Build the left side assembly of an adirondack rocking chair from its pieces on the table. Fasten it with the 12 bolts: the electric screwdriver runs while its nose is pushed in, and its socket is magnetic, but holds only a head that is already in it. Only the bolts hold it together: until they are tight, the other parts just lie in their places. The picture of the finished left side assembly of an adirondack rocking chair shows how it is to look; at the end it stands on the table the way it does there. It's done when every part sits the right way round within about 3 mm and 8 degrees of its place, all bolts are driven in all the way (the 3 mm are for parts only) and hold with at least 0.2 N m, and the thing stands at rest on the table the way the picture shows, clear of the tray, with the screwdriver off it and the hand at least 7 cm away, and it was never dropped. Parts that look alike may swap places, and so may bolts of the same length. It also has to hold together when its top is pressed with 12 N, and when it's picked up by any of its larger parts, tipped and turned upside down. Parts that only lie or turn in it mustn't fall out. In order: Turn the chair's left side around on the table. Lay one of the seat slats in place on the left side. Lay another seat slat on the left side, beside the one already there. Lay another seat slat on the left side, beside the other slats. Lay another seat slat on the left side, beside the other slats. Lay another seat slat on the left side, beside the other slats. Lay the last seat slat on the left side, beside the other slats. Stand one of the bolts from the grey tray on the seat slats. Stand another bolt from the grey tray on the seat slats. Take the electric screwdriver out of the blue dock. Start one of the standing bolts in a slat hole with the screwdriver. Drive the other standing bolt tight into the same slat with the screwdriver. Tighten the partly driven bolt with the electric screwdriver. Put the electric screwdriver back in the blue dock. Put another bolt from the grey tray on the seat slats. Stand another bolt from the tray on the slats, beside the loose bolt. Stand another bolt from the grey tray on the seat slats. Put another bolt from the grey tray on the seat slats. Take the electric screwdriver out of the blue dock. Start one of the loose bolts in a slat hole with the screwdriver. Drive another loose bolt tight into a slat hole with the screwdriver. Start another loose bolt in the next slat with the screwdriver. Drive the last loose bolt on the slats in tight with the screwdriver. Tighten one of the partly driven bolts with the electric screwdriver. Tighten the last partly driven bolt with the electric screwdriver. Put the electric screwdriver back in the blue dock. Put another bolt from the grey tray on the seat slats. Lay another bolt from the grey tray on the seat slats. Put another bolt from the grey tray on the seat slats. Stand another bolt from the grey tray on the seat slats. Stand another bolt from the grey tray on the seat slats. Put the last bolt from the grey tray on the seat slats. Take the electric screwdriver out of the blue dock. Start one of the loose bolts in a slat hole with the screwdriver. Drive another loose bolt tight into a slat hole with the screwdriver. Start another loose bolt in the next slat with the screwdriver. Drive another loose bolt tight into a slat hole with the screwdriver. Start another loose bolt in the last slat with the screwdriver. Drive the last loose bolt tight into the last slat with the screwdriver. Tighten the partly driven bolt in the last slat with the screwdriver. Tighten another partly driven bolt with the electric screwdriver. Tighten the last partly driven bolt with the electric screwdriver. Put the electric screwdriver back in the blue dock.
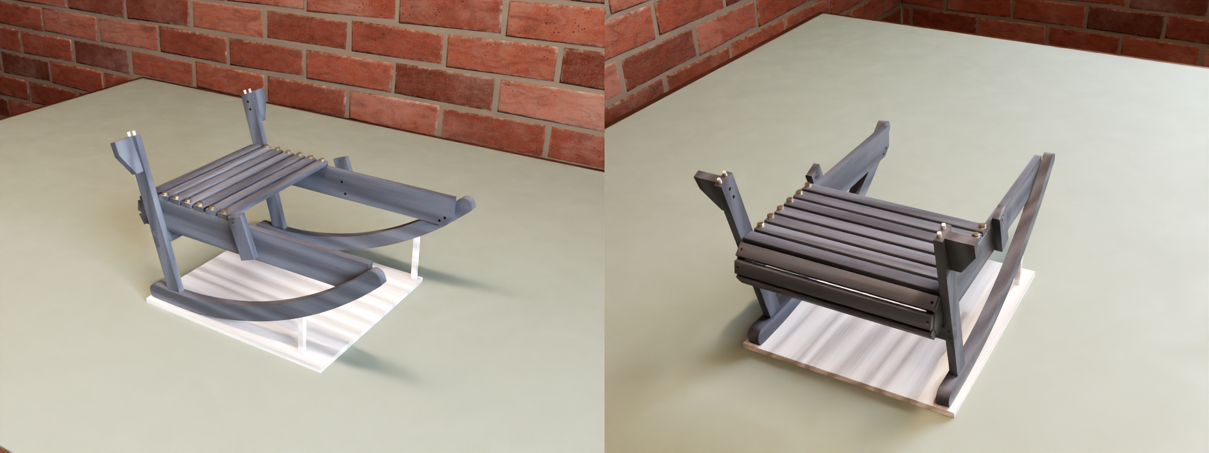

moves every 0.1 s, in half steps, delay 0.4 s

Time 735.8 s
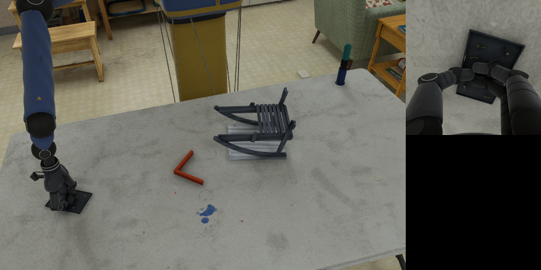C542 R353759451499599488506512599000t500491657i515507659m485506658e347608550

Rt500502499i500499500
Rt500503499i500498500
Rt500503498i500498499m500498500
Rt500503498
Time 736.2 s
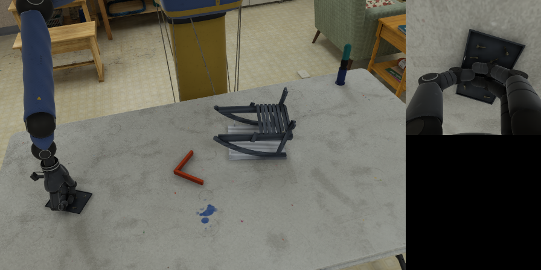C542 R353759451499599488506512599000t500492657i515506658m485506658e347608550

Rt500503498i500497499m500497499
hold
hold
Rt500503499m500498500
